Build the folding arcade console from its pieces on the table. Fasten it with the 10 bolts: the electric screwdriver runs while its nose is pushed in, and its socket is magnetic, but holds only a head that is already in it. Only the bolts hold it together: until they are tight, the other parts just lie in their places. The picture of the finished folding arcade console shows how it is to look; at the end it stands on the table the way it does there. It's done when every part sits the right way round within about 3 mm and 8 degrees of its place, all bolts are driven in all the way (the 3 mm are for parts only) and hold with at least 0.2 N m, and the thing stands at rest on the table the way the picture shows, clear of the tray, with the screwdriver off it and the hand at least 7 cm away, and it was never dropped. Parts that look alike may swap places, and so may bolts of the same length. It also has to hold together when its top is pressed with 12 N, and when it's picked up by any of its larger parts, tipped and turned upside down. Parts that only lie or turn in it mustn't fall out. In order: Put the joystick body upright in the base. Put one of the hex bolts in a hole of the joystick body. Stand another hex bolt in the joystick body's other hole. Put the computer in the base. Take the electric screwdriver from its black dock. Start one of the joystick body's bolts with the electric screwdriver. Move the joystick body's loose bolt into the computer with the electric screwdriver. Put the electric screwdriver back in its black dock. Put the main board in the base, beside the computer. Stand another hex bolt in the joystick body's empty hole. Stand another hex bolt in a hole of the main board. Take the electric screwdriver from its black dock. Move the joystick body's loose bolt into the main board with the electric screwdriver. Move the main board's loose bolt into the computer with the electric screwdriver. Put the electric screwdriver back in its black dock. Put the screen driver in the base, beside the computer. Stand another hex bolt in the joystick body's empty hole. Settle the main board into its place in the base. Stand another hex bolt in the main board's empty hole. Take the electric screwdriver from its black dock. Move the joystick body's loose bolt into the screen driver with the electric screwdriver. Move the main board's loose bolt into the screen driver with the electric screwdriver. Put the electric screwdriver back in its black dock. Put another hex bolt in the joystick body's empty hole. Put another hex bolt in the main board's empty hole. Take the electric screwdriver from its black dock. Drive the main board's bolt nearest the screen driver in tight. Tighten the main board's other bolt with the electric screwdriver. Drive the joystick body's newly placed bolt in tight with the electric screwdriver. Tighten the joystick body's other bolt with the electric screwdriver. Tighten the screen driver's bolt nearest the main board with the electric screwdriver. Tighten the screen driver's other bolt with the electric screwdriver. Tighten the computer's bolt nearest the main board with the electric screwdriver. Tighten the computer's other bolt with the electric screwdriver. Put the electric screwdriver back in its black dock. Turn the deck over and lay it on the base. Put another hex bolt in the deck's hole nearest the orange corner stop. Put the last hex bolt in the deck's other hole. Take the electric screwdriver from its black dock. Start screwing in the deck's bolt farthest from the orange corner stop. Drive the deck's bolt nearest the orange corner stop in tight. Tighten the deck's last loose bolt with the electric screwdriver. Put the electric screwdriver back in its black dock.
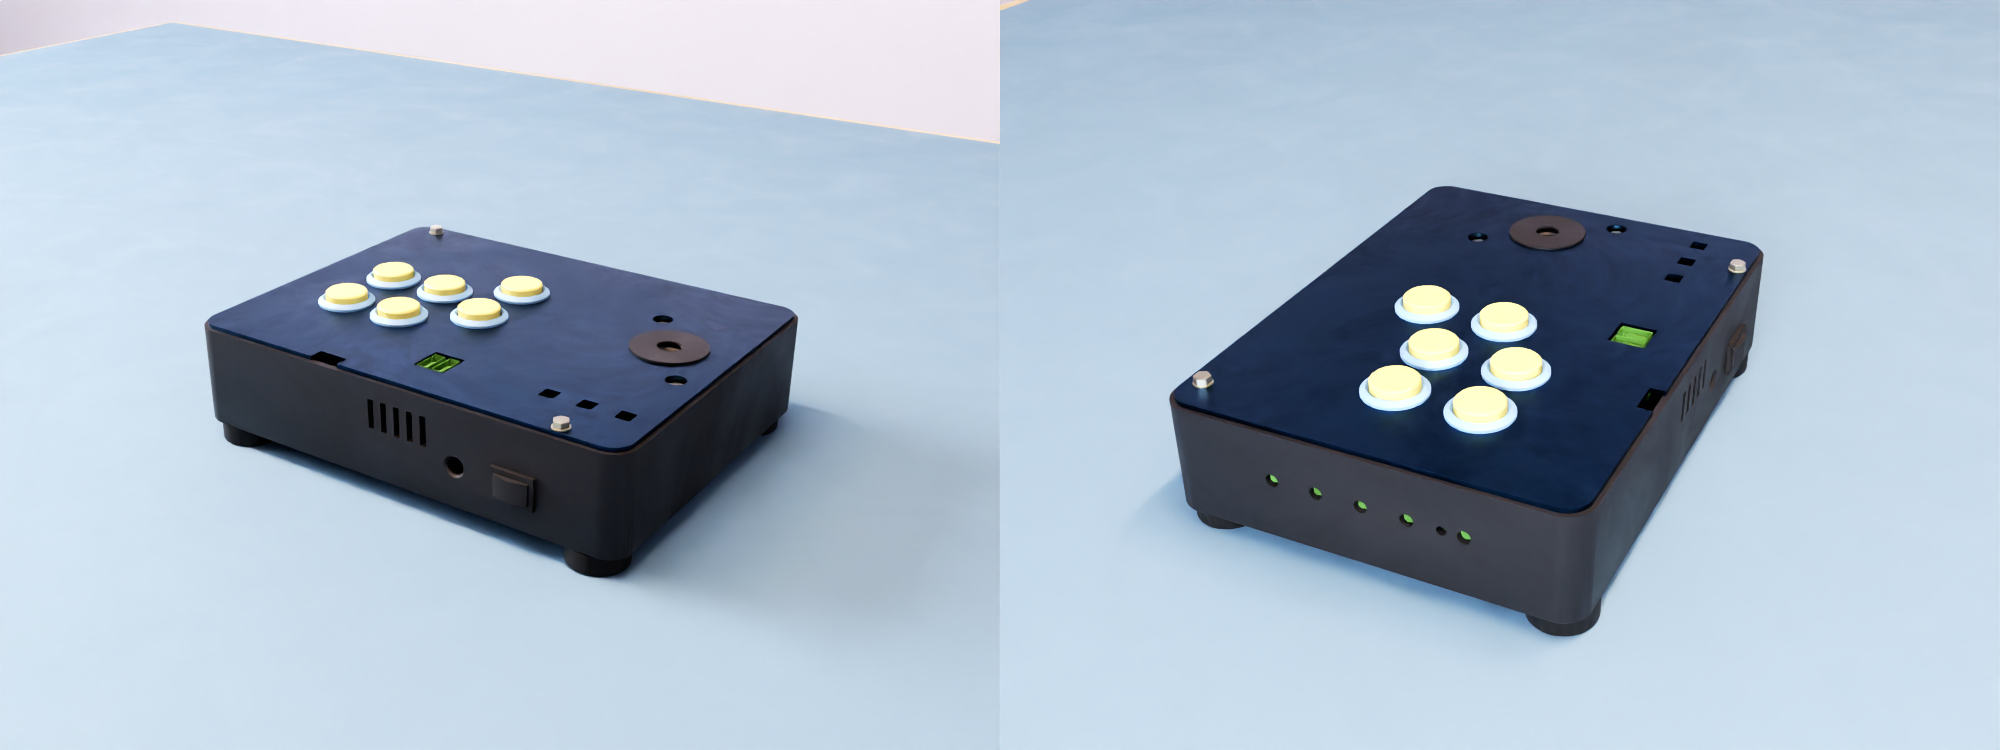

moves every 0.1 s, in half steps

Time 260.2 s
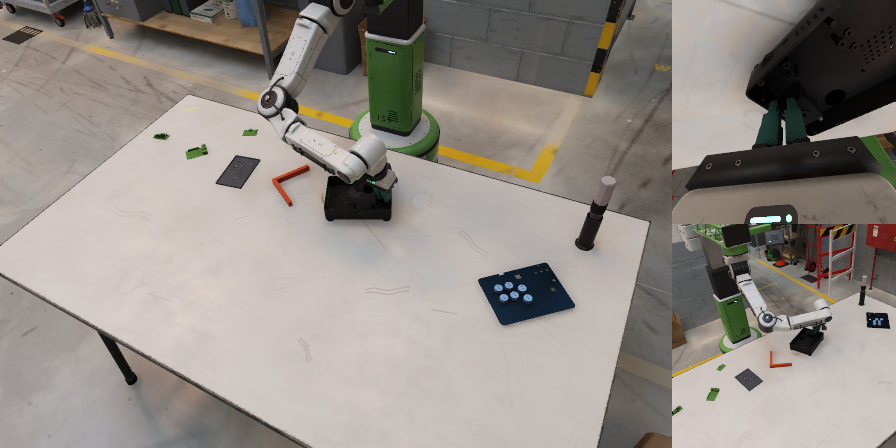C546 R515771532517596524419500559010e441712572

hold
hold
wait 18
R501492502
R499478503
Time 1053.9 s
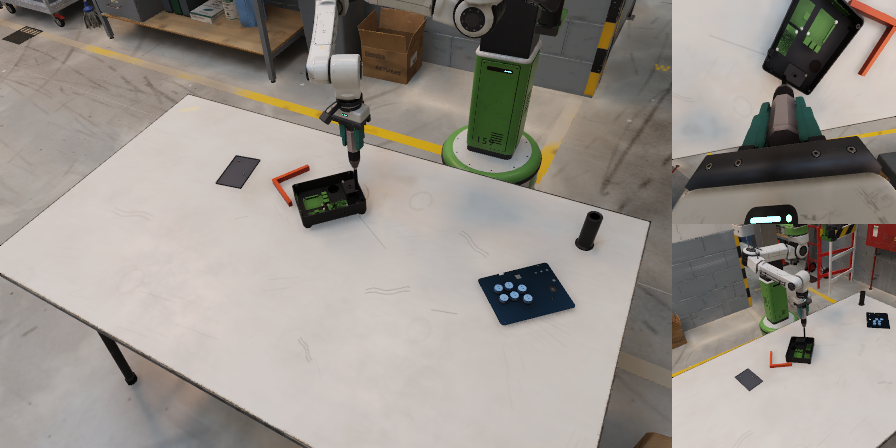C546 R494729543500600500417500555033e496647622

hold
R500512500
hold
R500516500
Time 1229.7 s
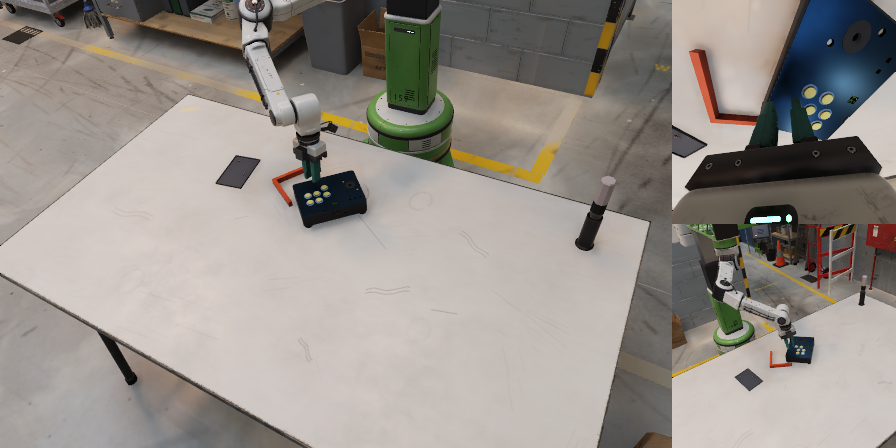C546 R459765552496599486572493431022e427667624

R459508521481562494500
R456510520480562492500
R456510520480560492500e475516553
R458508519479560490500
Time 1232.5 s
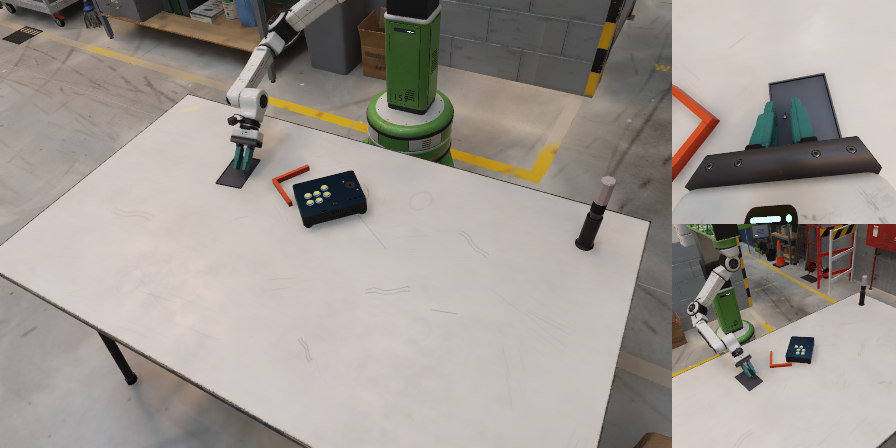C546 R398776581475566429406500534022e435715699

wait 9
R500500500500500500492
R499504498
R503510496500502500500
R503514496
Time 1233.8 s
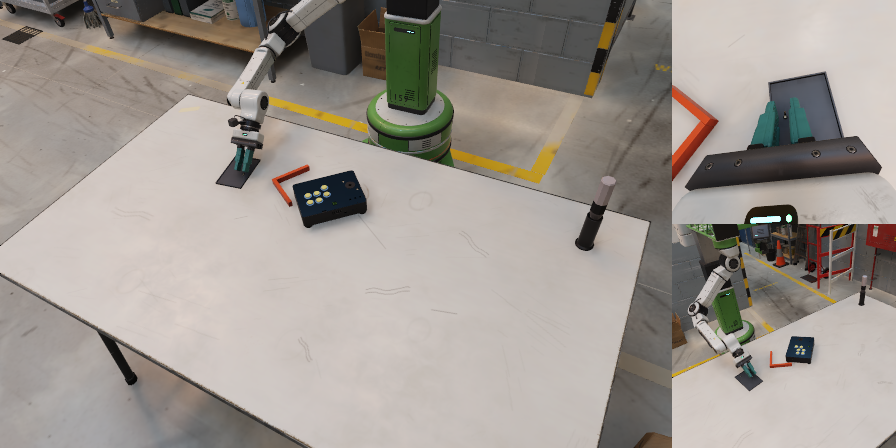C546 R398778580474566429406500534014e436716698

R502514499500502500493
R500510500500500500500
R502506499
R500502500
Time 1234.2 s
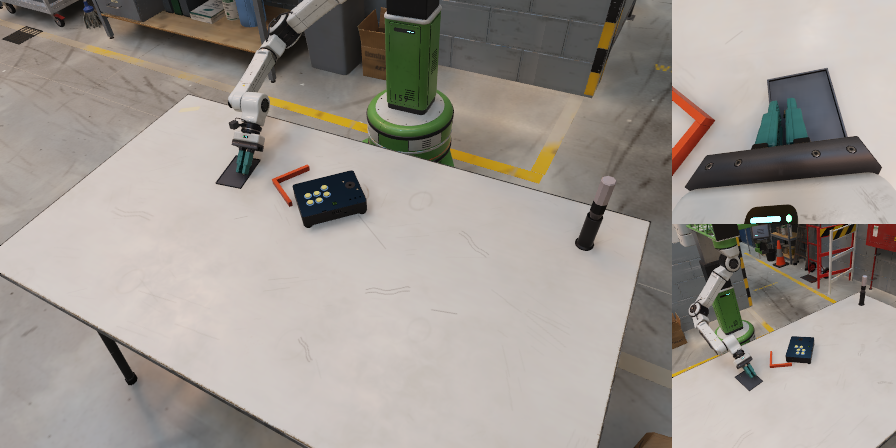C546 R398780580474566429406500535012e436717697

R500502500
hold
hold
R500500500500500500495
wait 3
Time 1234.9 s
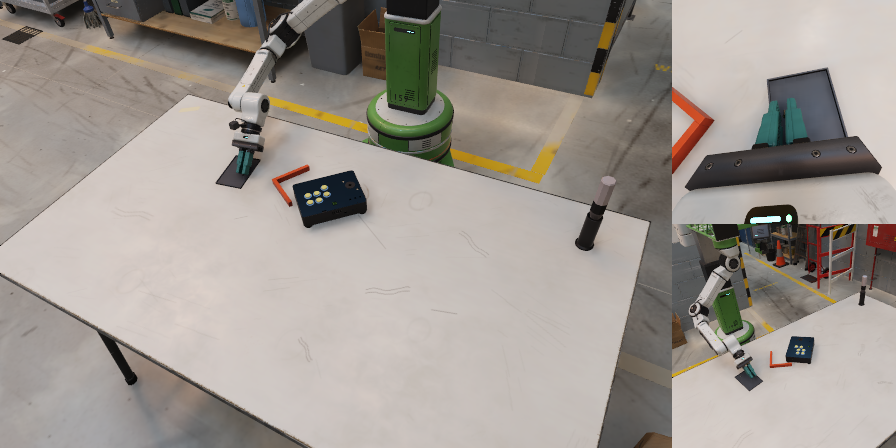C546 R398780580474566429406500535007e436717697

hold
R500500500500500500497
hold
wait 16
R500496500
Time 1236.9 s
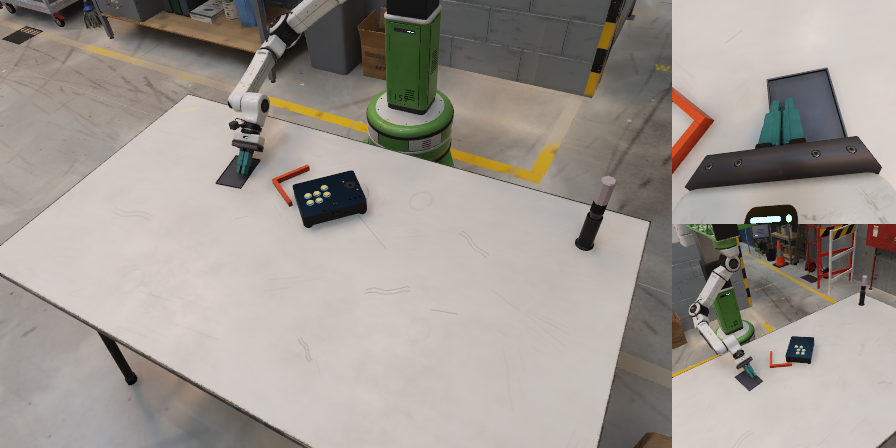C546 R398780580474566429406500535006e436717697

R503484501499502498500
R509468500499506494500
R521462496499514480500
R533464494500522469500
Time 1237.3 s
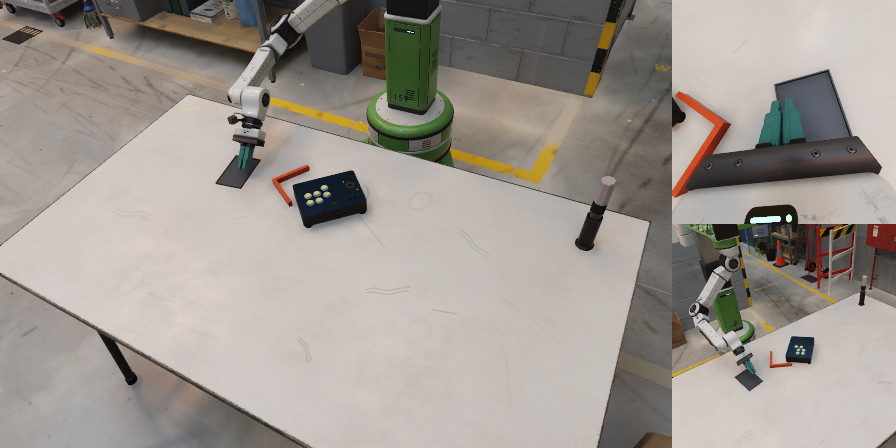C546 R401774579475568431409510541006e437718698

R544470493502530459500
R551474494502536454500
R555474493503540453500
R555474493505542453500
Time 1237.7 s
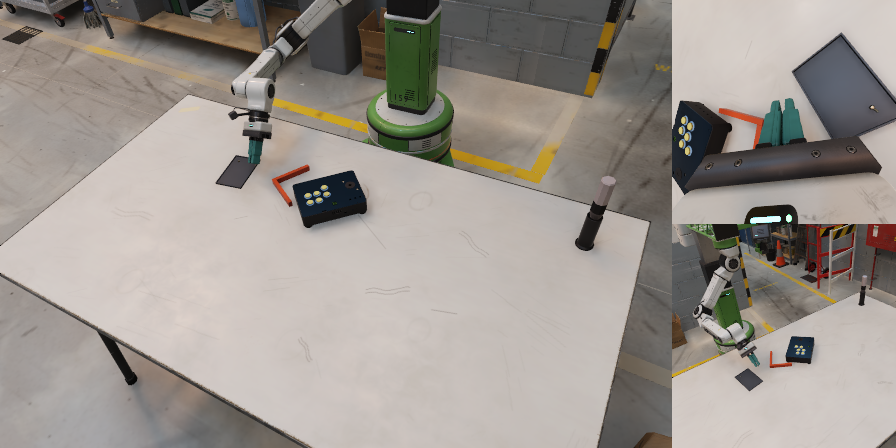C546 R412768578482576438432536564006e441723696

R555474493505544453500
R555472494506546454500
R560472494507546456500
R561474496509548455500
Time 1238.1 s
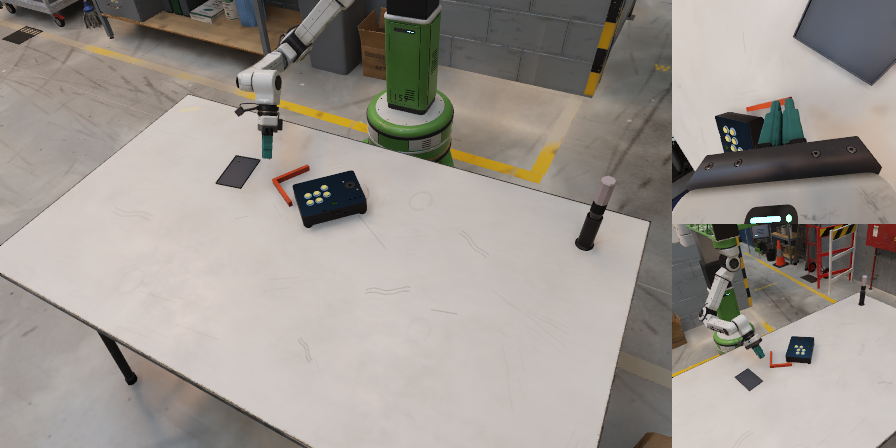C546 R424762577489584446472549582006e444728690

R558476495510550457500
R556476492510550459500
R550482484511550461500
R544488476512550462500
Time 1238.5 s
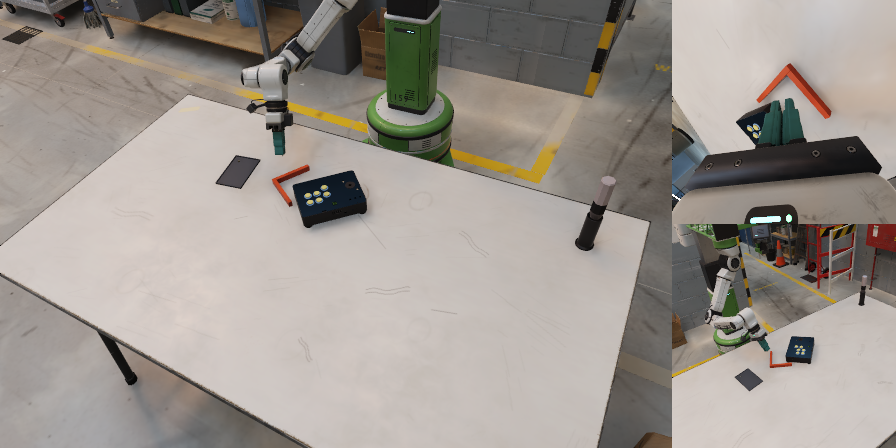C546 R435758574498590456519544588006e446732680

R539494467515552463500
R534498460516552465500
R528502450517552467500
R524506445516552469500
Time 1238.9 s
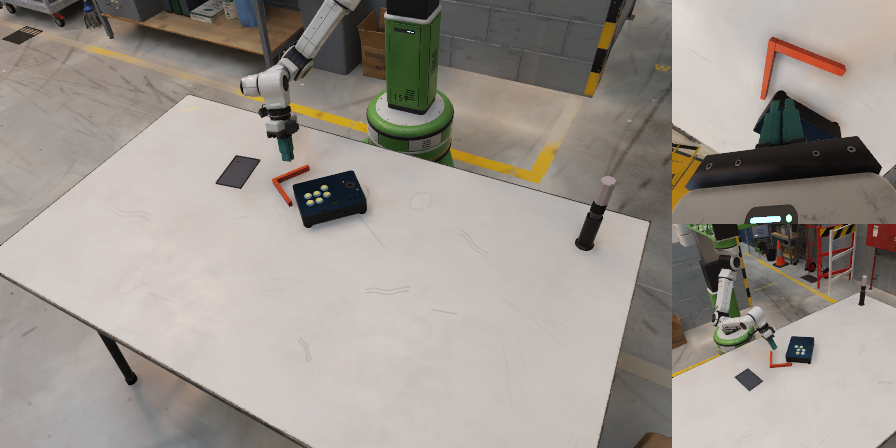C546 R442758565506594466560523577006e446731665

R521508444518550473500
R515508450517546476500
R511508456513538482500
R510510466509530487500
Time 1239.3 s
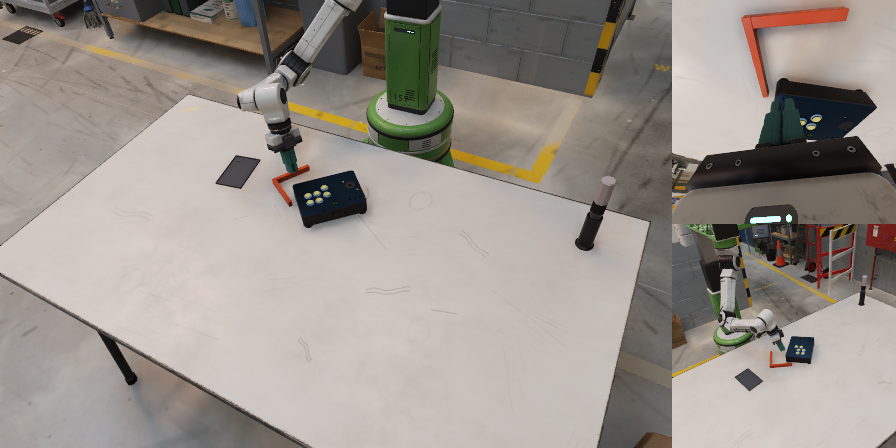C546 R446760555513596475583504555006e445728650

R505512479505518493500
R502516490503510496500
R501512497
hold
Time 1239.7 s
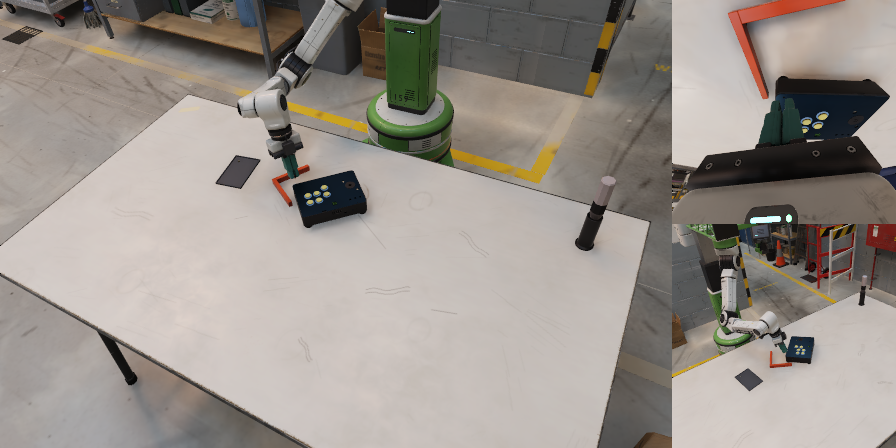C546 R446763553514596476587500549006e446727647

R500500500500500500500
hold
hold
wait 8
R502508499
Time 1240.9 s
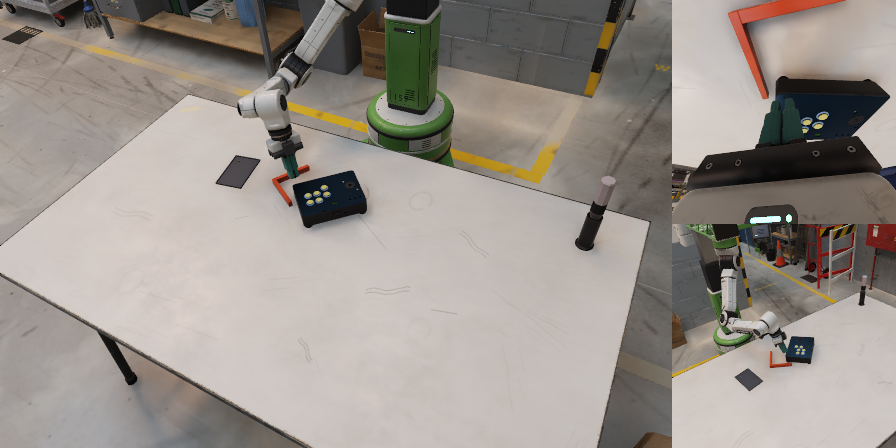C546 R446763553514596476587500549006e446727647

R502524499
R503530501
R500524504
R499514503
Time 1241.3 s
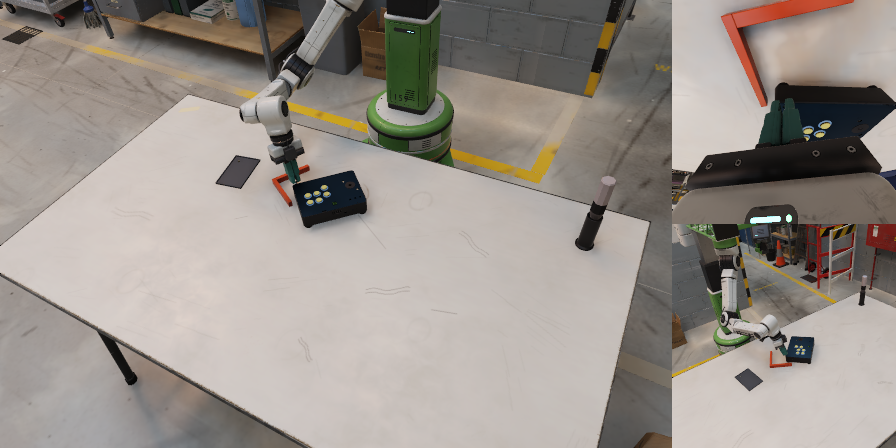C546 R446768553514596476587500550006e448729648

R498506501
R498502501
hold
hold
R501502502
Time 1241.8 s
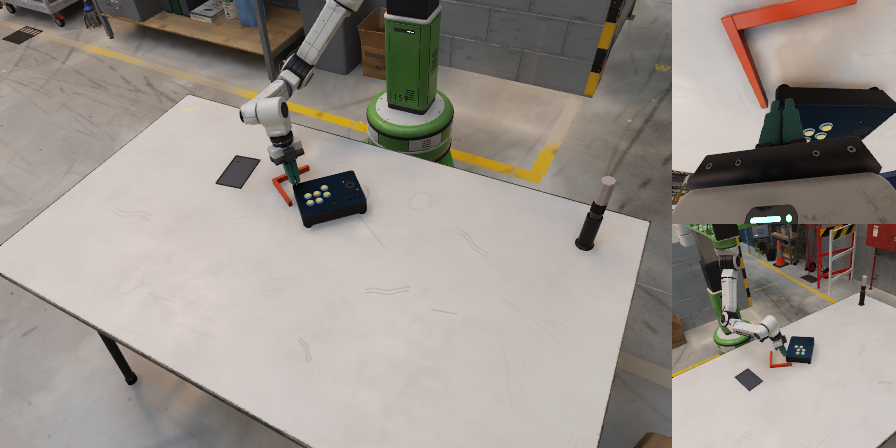C546 R446769553514596476587500549006e448729648

hold
R500502500
hold
R500502500
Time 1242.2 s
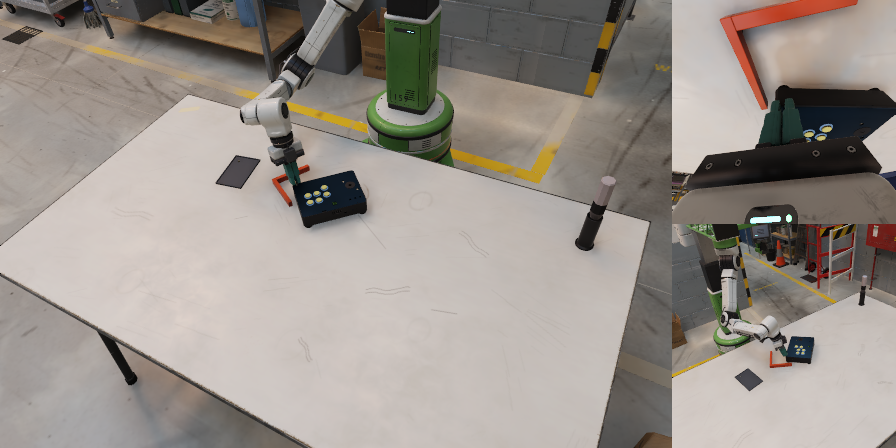C546 R446770553514596476587500549006e448730648

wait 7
R502500499
hold
R500502500500500500504
hold
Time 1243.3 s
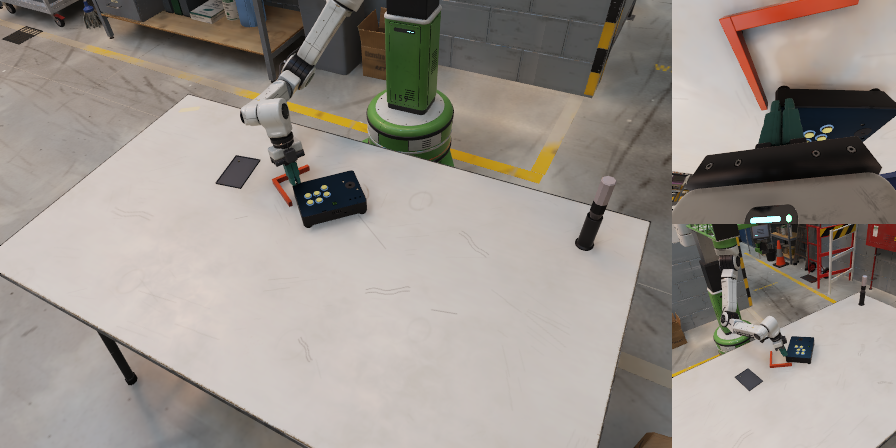C546 R446770553514596476587500549006e449730648

hold
hold
hold
hold
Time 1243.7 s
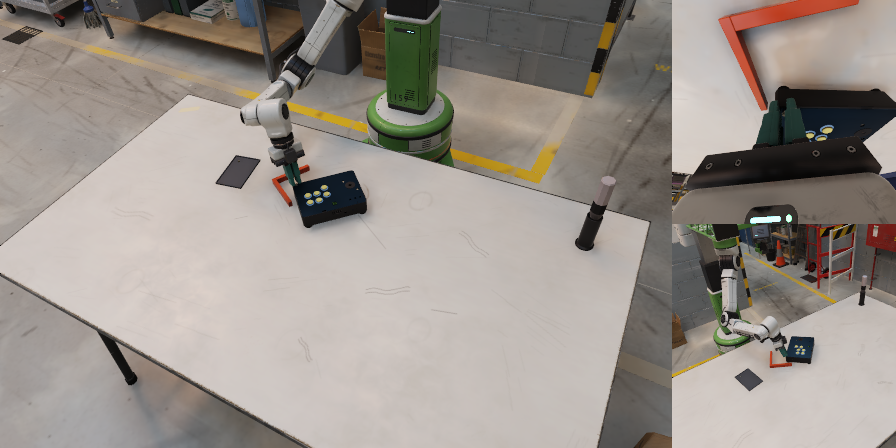C546 R446770553514596476587500549010e449730648

hold
hold
hold
hold
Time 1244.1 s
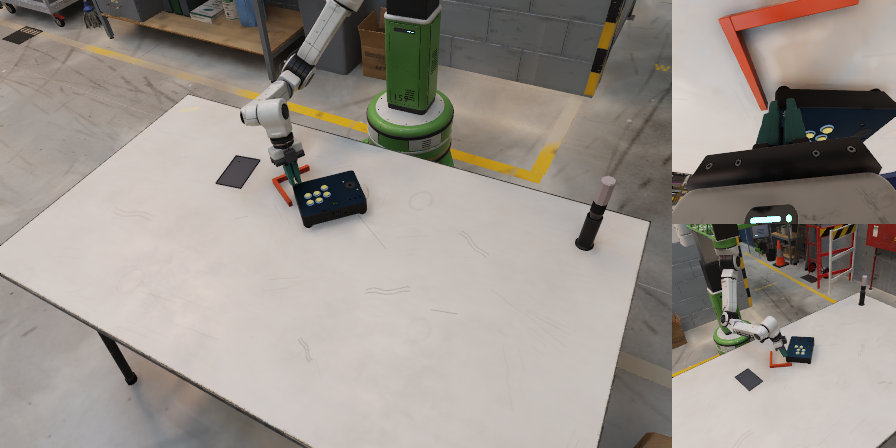C546 R446770553514596476587500549010e449730648

hold
hold
hold
hold
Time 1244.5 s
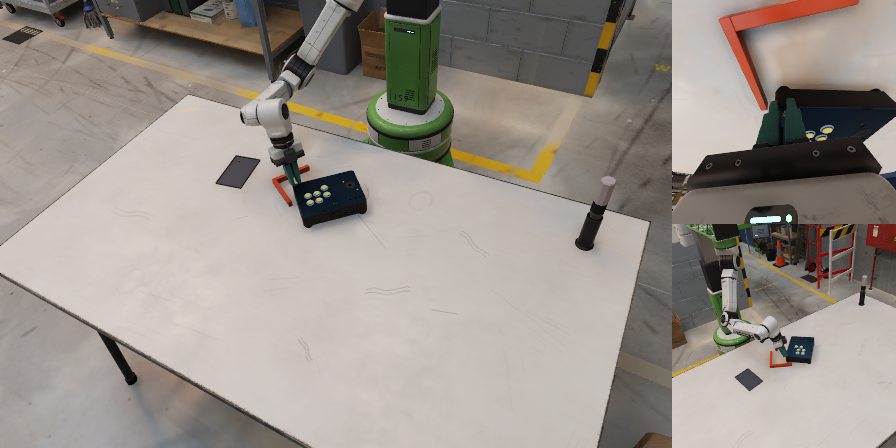C546 R446770553514596476587500549010e449730648

hold
hold
hold
hold
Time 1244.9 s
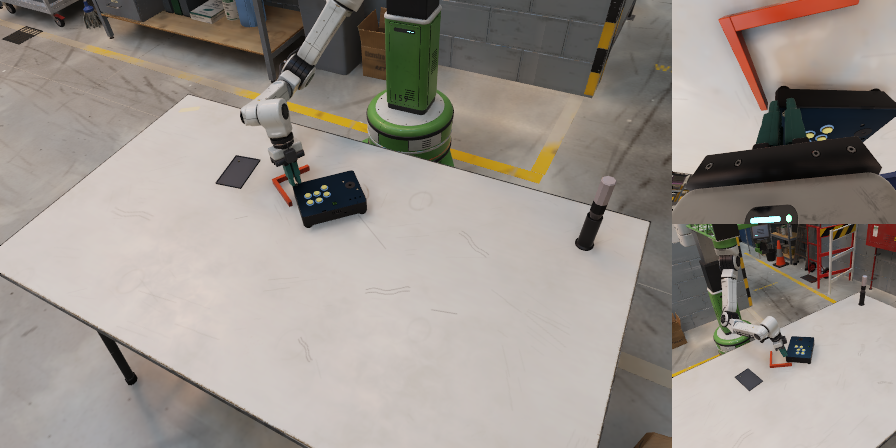C546 R446770553514596476587500549010e449730648

hold
hold
hold
hold
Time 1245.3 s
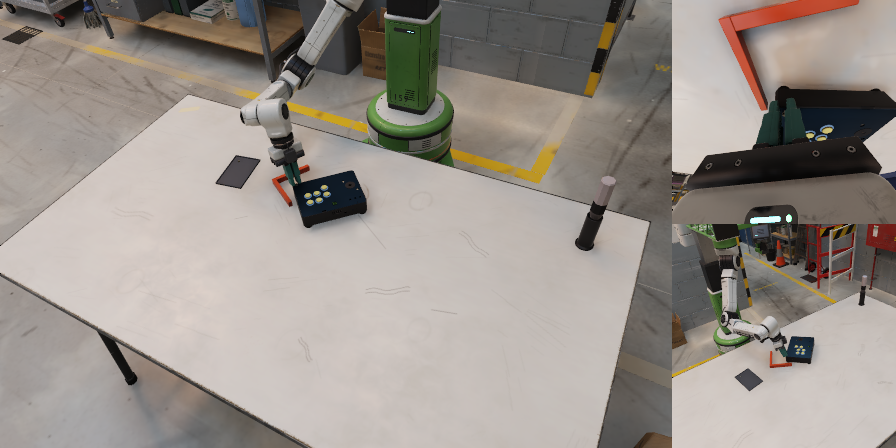C546 R446770553514596476587500549010e449730648

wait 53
R501496502
R501488502
R500480500
R500476500
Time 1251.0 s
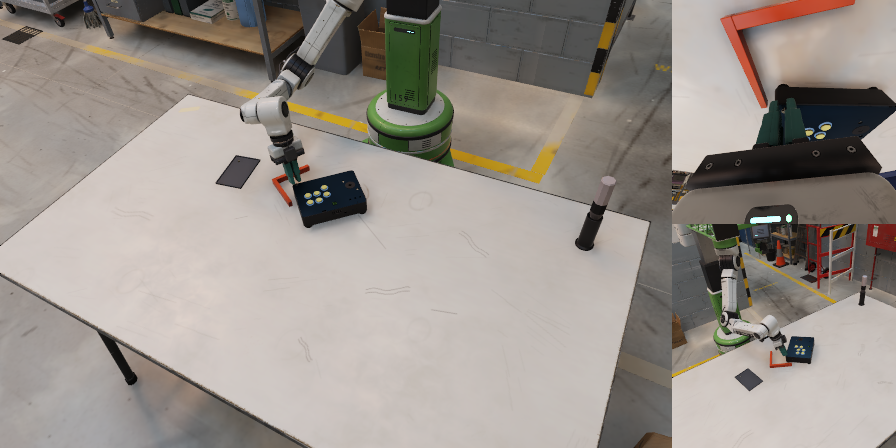C546 R446768553514596476587500549010e448729648

R500476500
R502478499
R502482499
hold
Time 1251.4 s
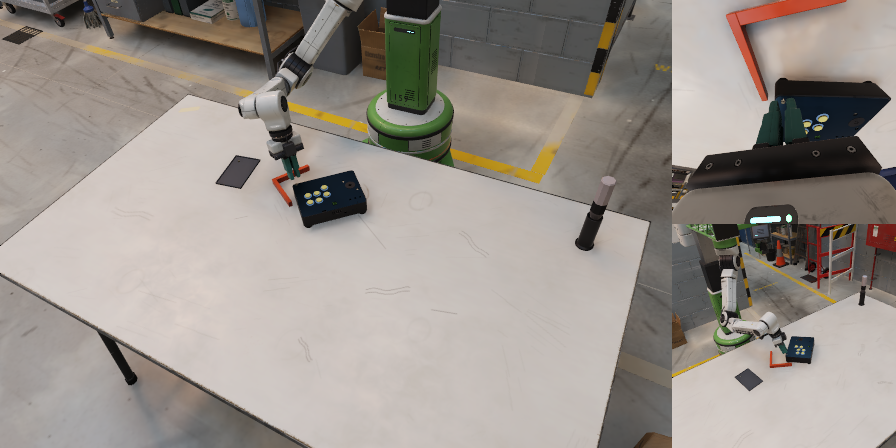C546 R446763553514596476587500549010e447728647

hold
hold
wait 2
B502500500
B508500500
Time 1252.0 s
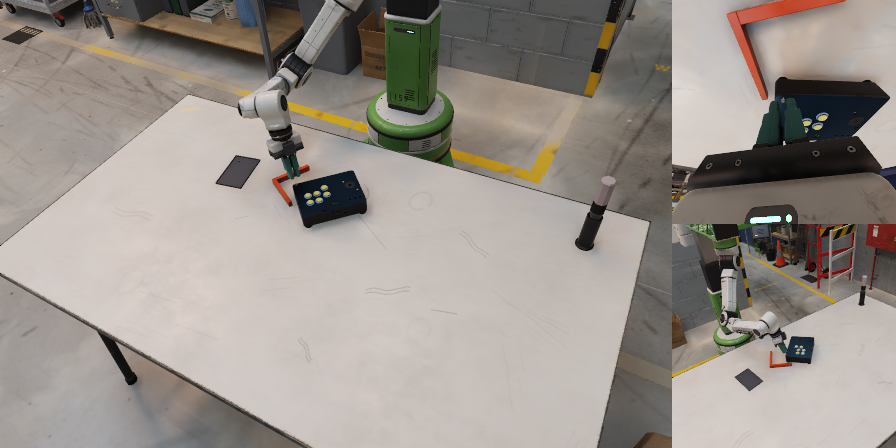C546 R446763553514596476587500549010e447728647

B516499500
B523499500
B528499500
B529499500
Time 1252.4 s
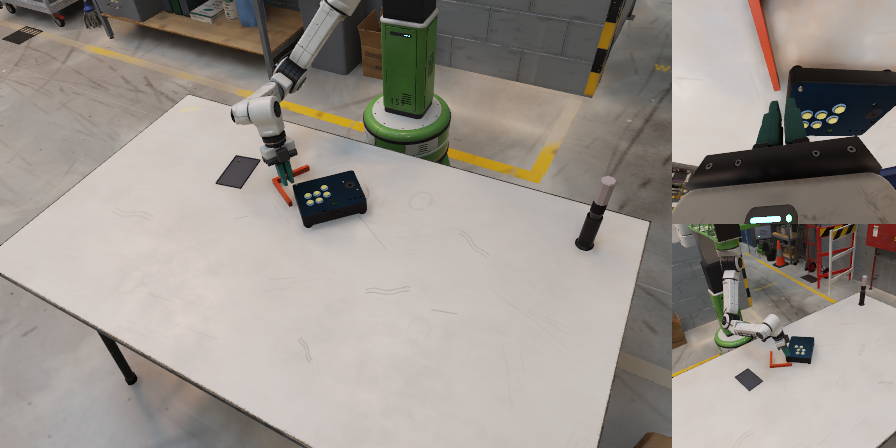C546 R441763544514596476587500549010e442728639

B527499500
B523500500
B516500500
B508500500
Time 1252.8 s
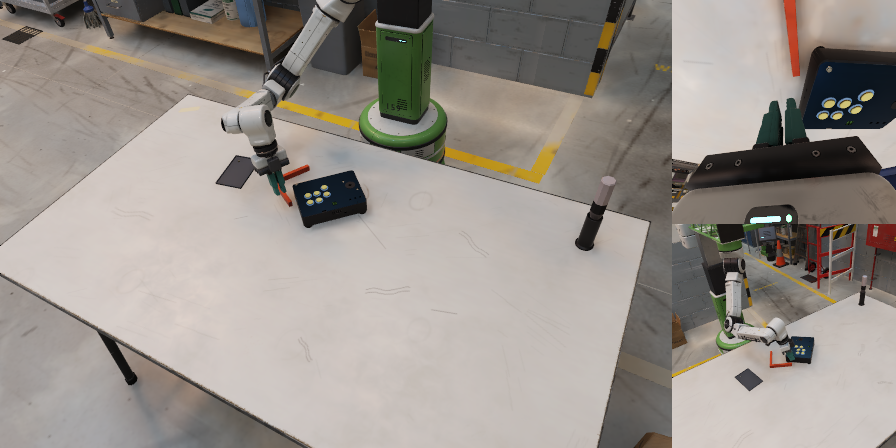C546 R436763536514596476587500549010e437728630

hold
hold
hold
hold
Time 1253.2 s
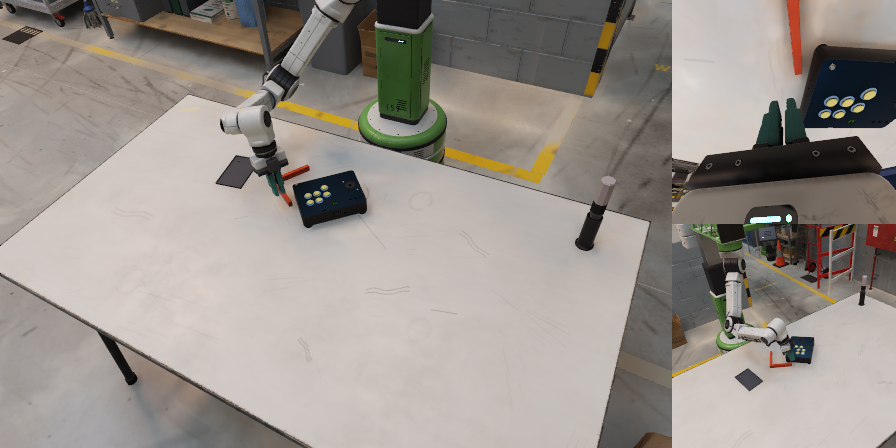C546 R436763535514596476587500549010e437728629

hold
hold
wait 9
R497500504502500499512
R490502516509502500500
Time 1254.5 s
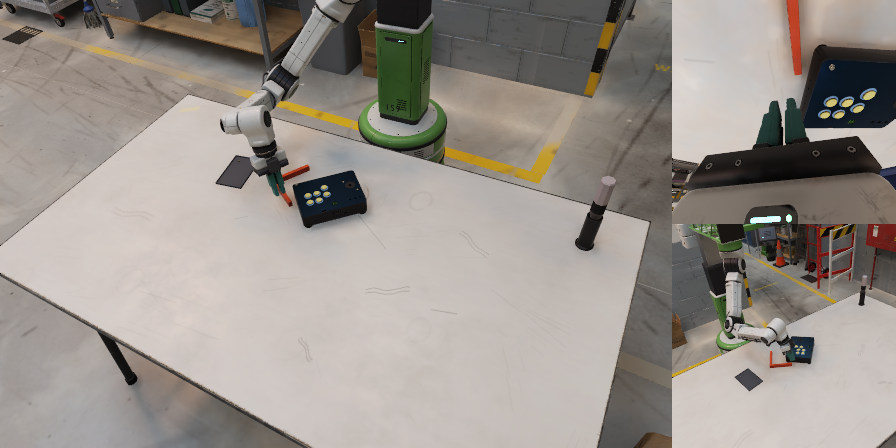C546 R436763536514596476587500549010e437728630

R481504532516506501500
R468506552526510503500
R459508566533512503500e468472507
R455508575538514503500e451452509
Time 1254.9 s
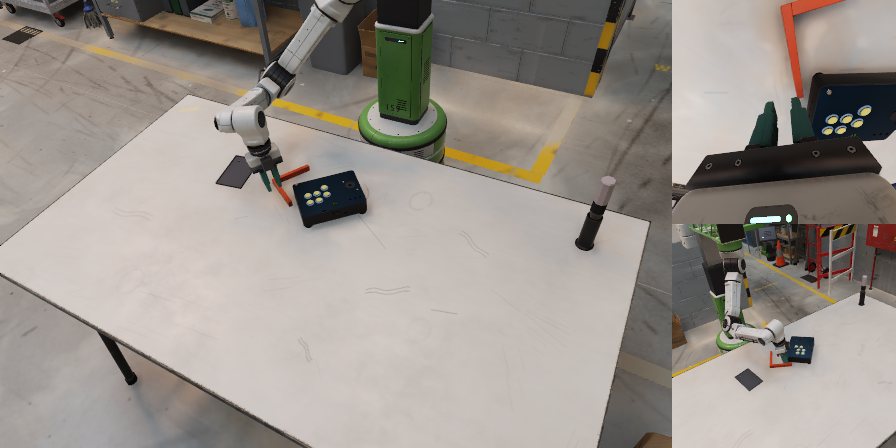C546 R430765546511599493590493543022e432724631

R450508579543516505500e442438509
R446510583546516506500e444432504
R443512583544516507500e449430501
R445510582543516510500e455430496
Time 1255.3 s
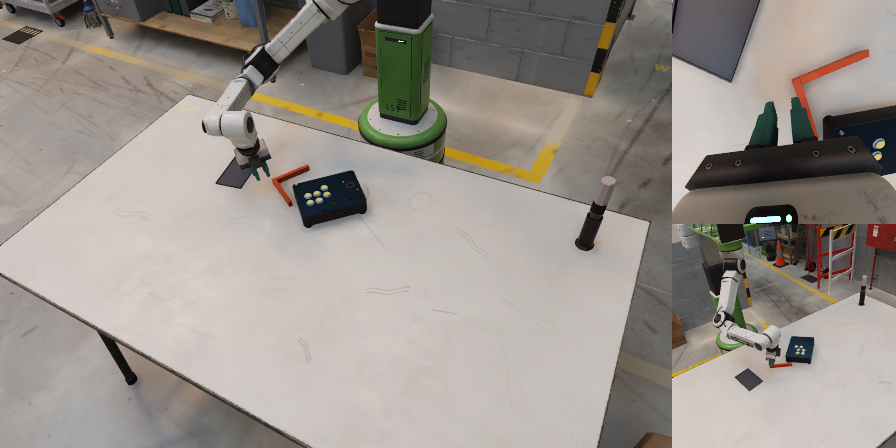C546 R419767563508597523595486529022e421711632

R447508581544514511500e462432488
R449508580544514511500e472436480
R448510578542514512500e480442474
R445512577543514514500e488450468
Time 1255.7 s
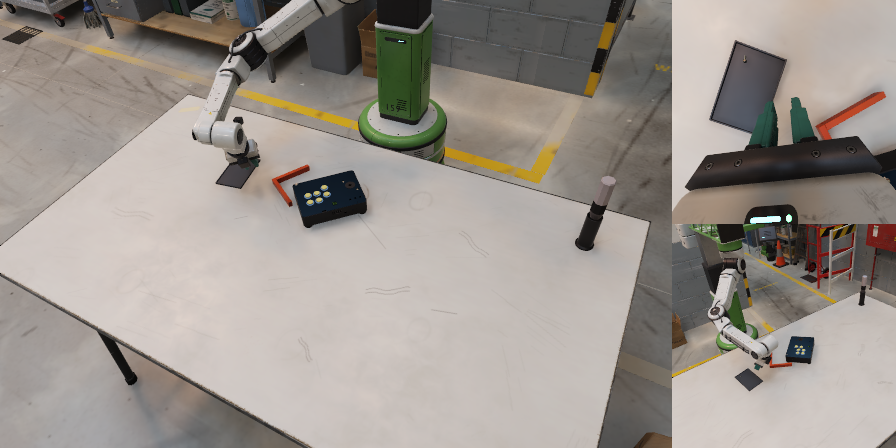C546 R407770580504585552598487514022e414697629

R447512576541512515500e495462464
R452508569537510515500e503478467
R459508561533508512500
R469512549528506511500
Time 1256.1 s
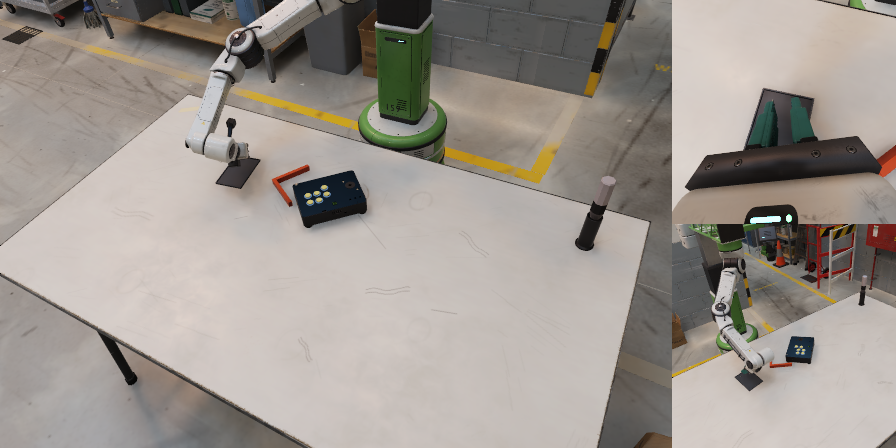C546 R397772595501568573600495503022e415692622

R479516538521504510500
R488516520512502505500
R493518508
hold
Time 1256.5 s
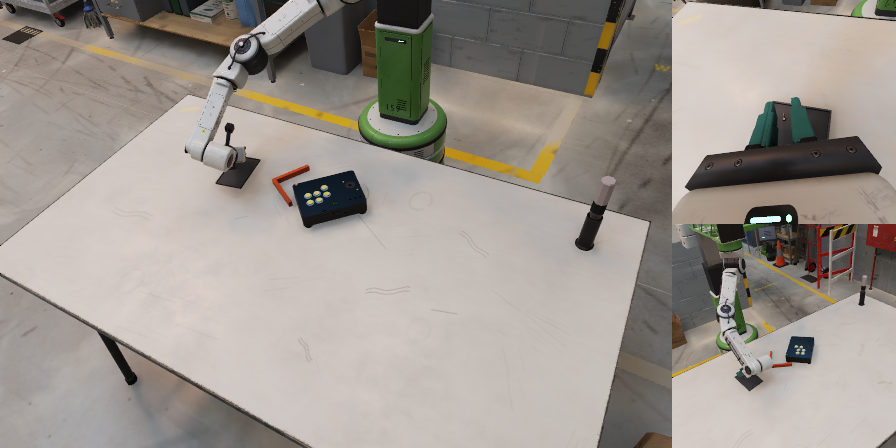C546 R393776600500560580600499500022e418695619

R501504502
R500500500
hold
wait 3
R500498500501500502500
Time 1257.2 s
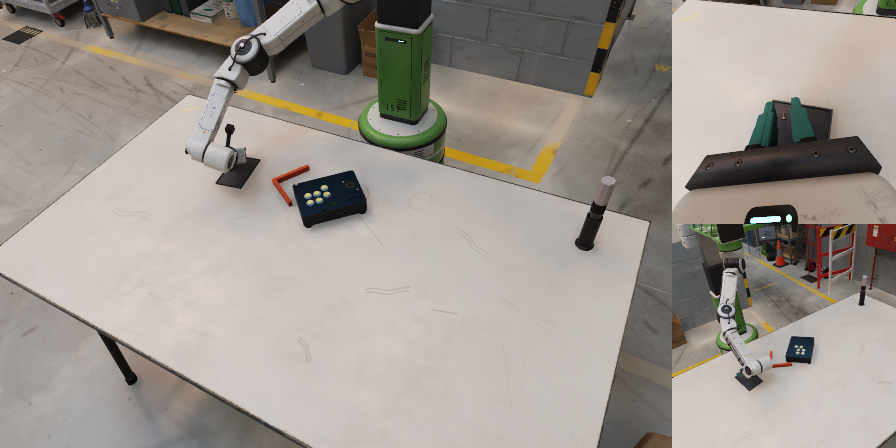C546 R393776601500560580600499501022e418696619

hold
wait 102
R500502500500500500492
R498510501500498500500
R496514502
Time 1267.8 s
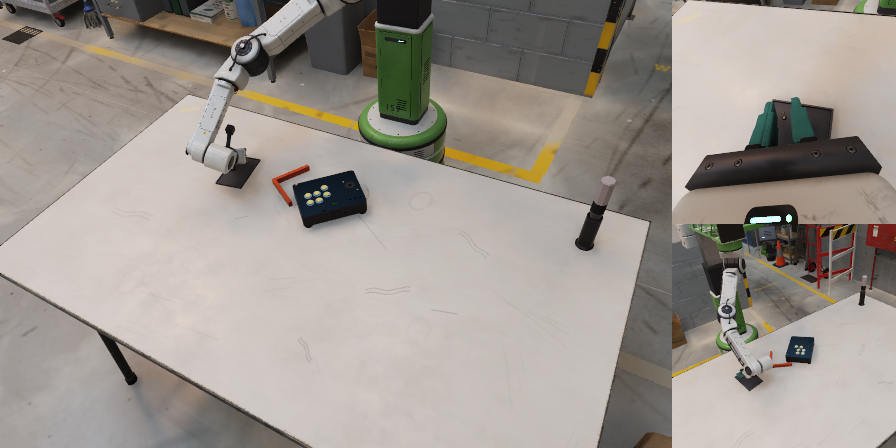C546 R393777601499560580600500501022e418696618

R496514502
R498512501
R500508500500498500497
R500504500
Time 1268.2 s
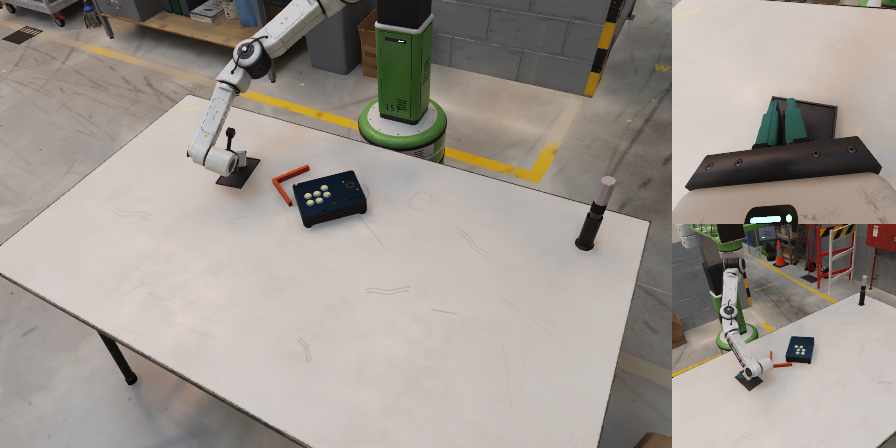C546 R393780601498560580600500502011e420698617

R500502500
hold
hold
R501502502500500500496
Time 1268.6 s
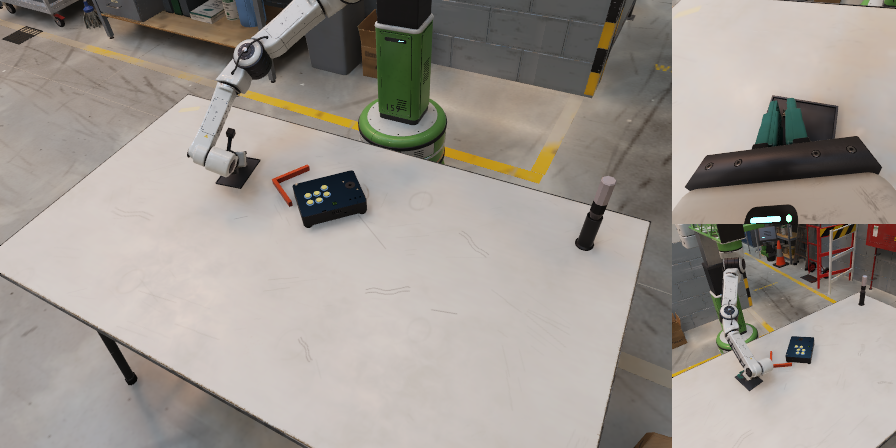C546 R393780601498560580600500502007e420698616

hold
R499502503498500501497
hold
hold
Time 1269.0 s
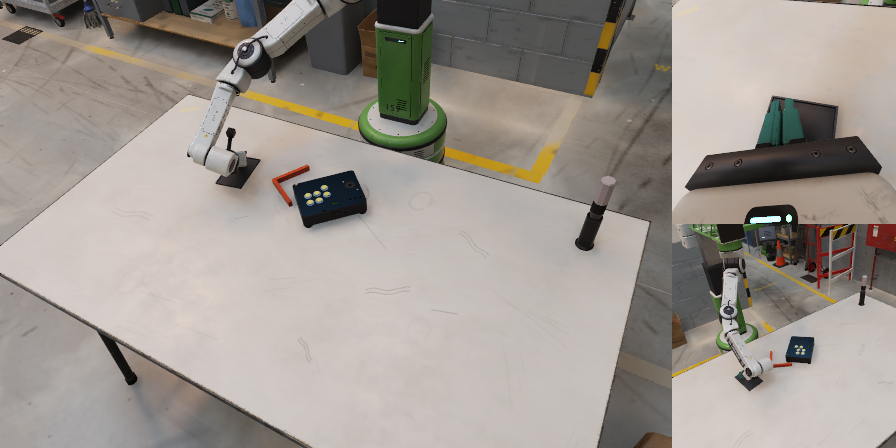C546 R393780601498560580600500502006e420698617

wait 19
R500498500
R503484501499498498500
R508468498499496494500
R526464489495488482500
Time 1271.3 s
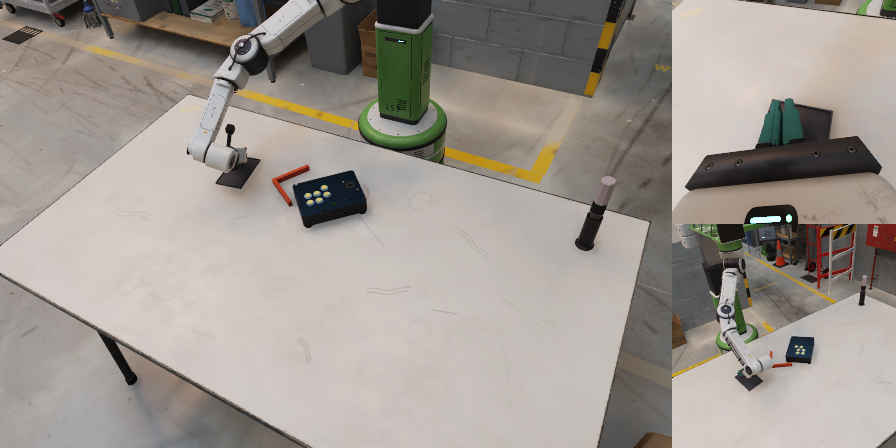C546 R394776600498561579600497505006e418696619

R545470477493478472500e481468512
R561474469492468462500e486462498
R571476464491464455500e489464492
R577478461489460452500e493466490
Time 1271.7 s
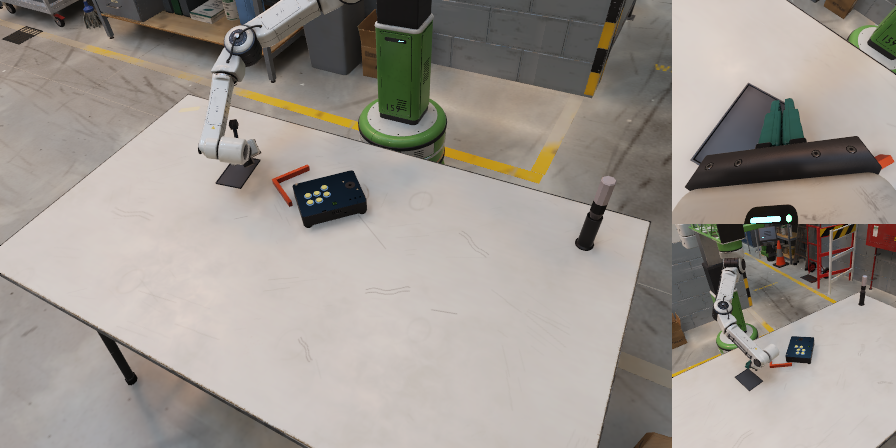C546 R407770594498567574591470529006e414688620

R578476460487458453500e495466487
R580478459487456453500
R583482460488454454500
R584482462489454456500
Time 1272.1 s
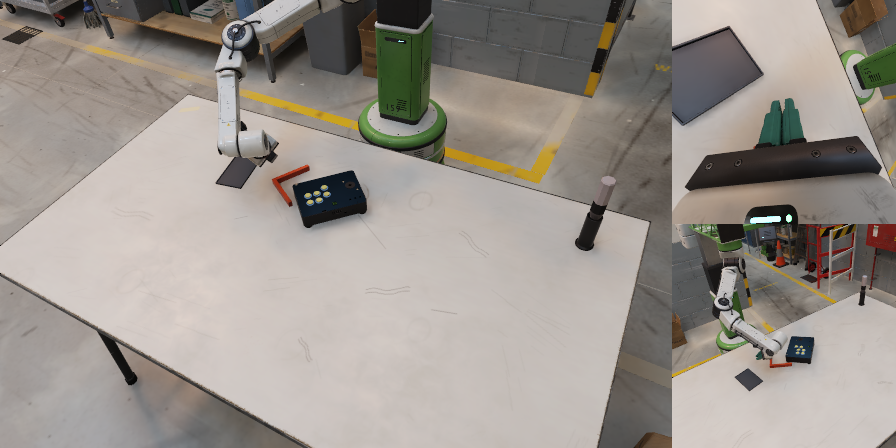C546 R425766585498574567561448559006e414683617

R584482462489454456500e506486477
R583482460487452457500e509478469
R586480461488450459500
R586478461487450462500
